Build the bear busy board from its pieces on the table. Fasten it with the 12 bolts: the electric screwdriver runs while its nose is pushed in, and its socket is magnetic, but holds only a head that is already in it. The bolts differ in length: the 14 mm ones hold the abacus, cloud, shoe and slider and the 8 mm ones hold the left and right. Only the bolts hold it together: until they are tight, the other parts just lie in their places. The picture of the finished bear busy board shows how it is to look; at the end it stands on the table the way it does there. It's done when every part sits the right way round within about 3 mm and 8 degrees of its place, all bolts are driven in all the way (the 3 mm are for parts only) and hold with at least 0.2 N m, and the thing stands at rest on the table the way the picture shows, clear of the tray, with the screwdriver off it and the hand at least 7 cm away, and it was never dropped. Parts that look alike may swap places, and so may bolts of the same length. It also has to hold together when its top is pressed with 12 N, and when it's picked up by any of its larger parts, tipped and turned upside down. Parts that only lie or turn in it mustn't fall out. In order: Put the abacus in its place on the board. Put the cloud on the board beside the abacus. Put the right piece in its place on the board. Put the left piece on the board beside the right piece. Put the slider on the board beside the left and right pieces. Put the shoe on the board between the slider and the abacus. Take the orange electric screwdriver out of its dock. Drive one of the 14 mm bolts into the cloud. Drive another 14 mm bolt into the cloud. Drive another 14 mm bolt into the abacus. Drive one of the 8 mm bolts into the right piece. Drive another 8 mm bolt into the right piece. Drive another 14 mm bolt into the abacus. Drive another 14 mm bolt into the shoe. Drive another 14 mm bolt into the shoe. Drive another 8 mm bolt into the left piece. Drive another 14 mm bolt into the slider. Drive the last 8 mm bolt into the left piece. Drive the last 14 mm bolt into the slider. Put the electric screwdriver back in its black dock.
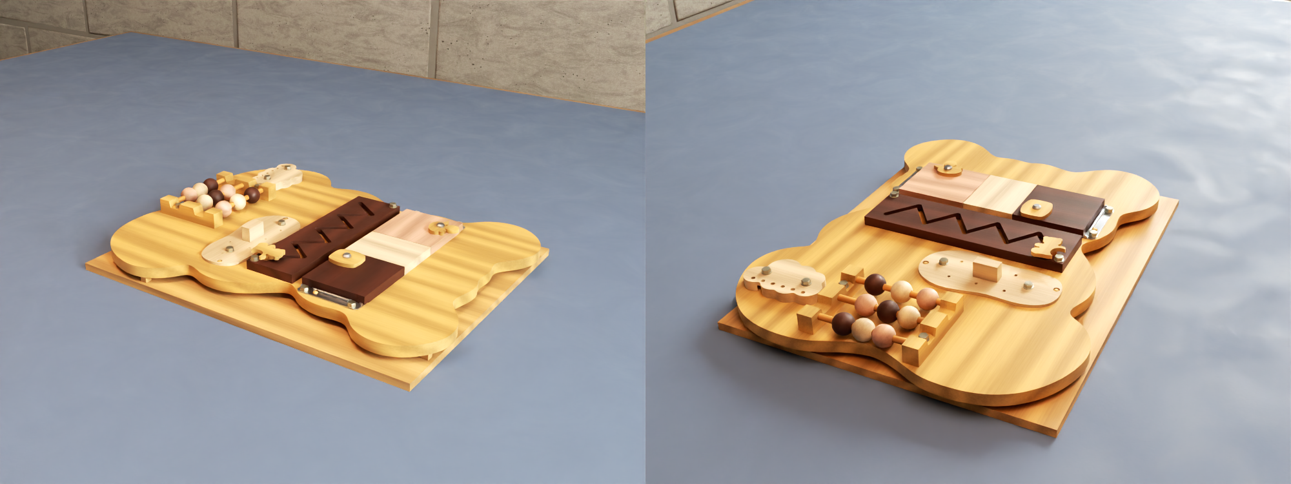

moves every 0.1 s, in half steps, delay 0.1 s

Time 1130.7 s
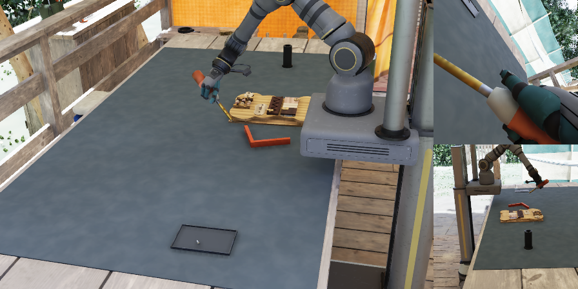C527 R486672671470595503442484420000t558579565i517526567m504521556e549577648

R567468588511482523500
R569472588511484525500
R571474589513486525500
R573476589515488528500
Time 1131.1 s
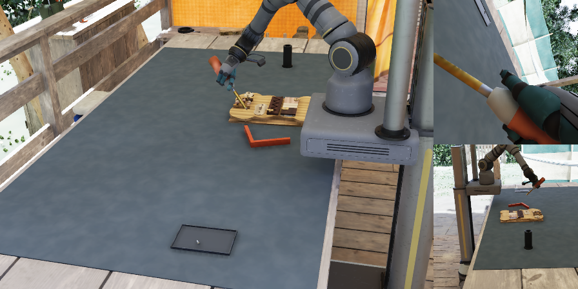C527 R498666687456590505454482413000t558579565i517526567m504521556e555578655

R577476590516490528500
R581478591516492528500
R583482589519494527500
R587484590521496527500
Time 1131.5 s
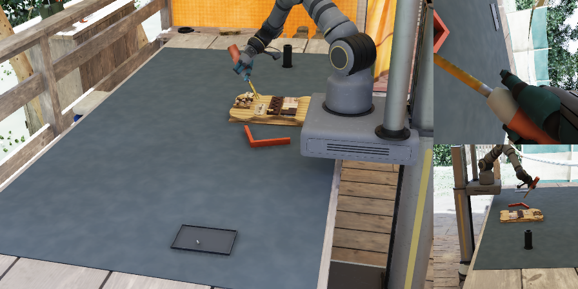C527 R511662704440580510463484408000t558579565i517526567m504521556e562581663

R589488589523500527500
R590494587523502527500e560534546
R590500585525504528500
R589506582525506528500
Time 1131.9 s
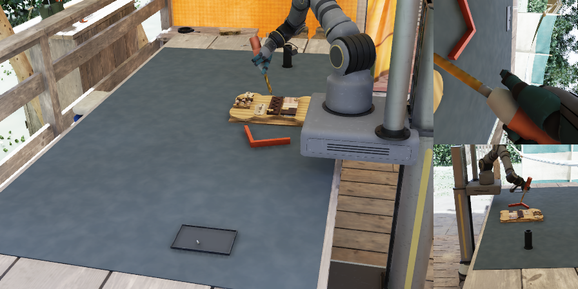C527 R527659720427566519467490406000t558579565i517526567m504521556e572586671

R587512580527508526500
R584520575526508524500
R578524568524510522500
R557534549519508516500
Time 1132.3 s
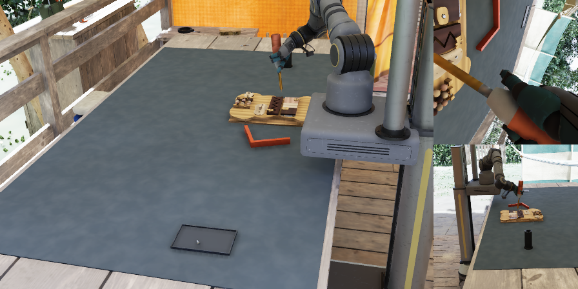C527 R543661735418549531464499407000t558579565i517526567m504521556e583596679

R536538532514506511500
R515530516
hold
hold
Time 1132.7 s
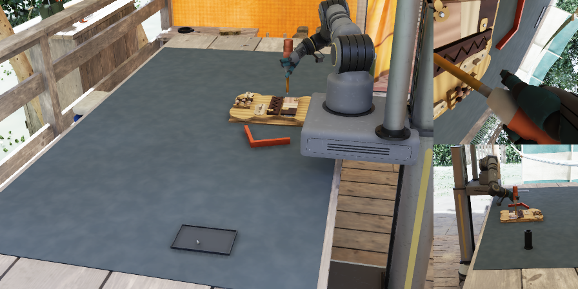C527 R551667743416538538461505408000t558579565i517526567m504521556e589607682

hold
hold
hold
hold
hold
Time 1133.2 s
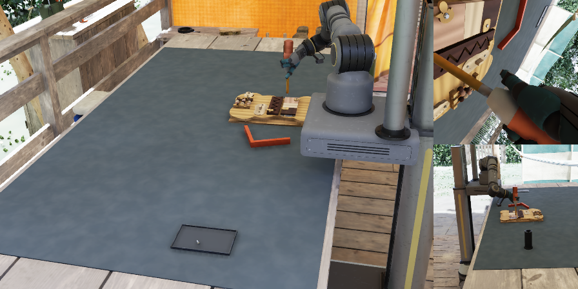C527 R551667743416538538461505408000t558579565i517526567m504521556e589607682

hold
hold
hold
hold
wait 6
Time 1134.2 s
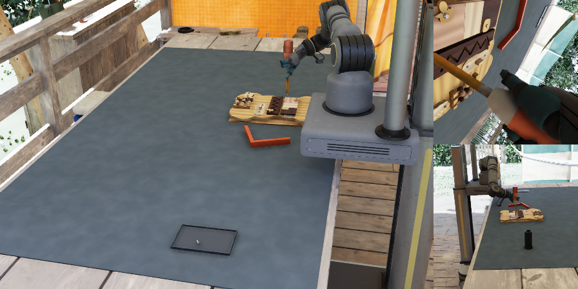C527 R551667743416538538461505408000t558579565i517526567m504521556e589607682

hold
hold
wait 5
R500502498
R500506498
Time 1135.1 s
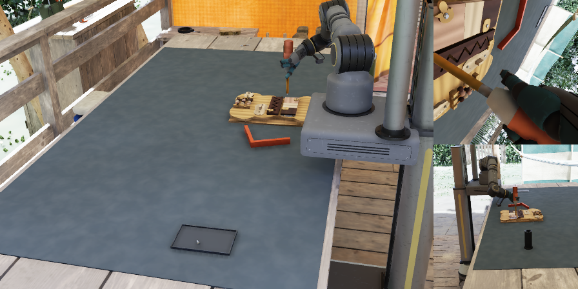C527 R551667743416538538461505408000t558579565i517526567m504521556e589607682

R500508498
R500508498
R498508498
R498508498
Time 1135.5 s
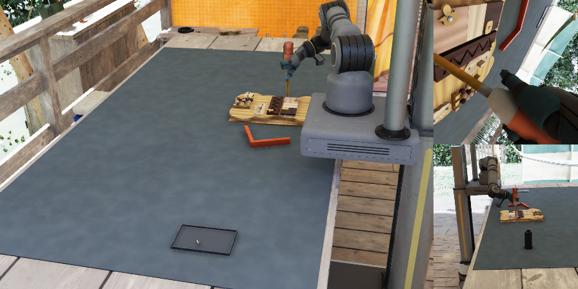C527 R552669743416538538461505408000t558579565i517526567m504521556e589608682

R498510500
R500510500
R500510500
R500510498
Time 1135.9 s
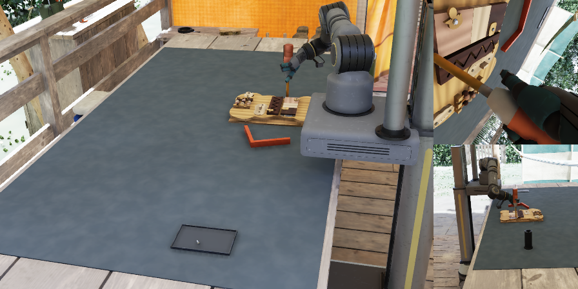C527 R551671743416538538461505408000t558579565i517526567m504521556e590610683

hold
R500498500
hold
hold
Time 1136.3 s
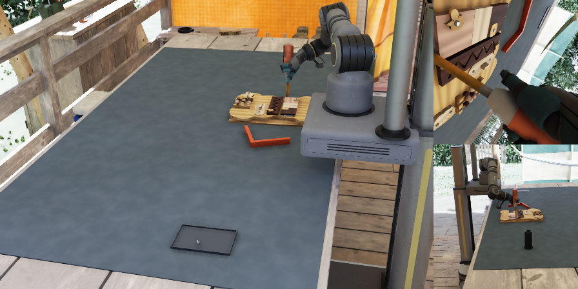C527 R552672743416538538461505408000t558579565i517526567m504521556e590610683

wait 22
R498504498
R498508498
R498510498
hold
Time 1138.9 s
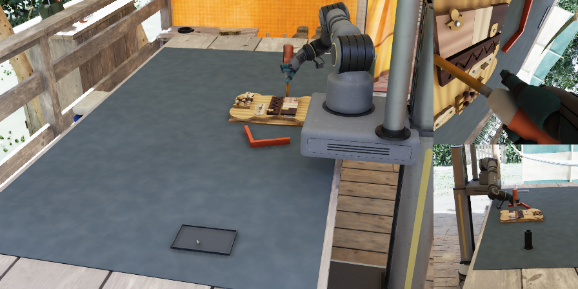C527 R551672743416538538461505408000t558579565i517526567m504521556e590610683

hold
hold
hold
hold
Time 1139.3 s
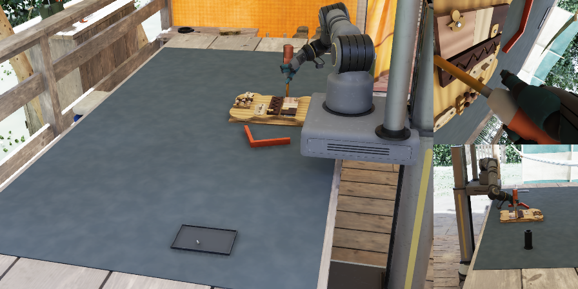C527 R551672743416538538461505408000t558579565i517526567m504521556e589611683

hold
hold
R500506500
hold
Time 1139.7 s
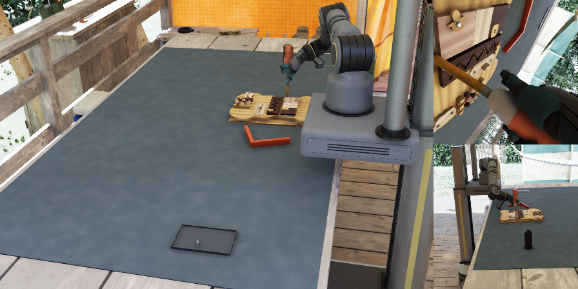C527 R551672743416538538461505408000t558579565i517526567m504521556e589611683

hold
hold
hold
hold
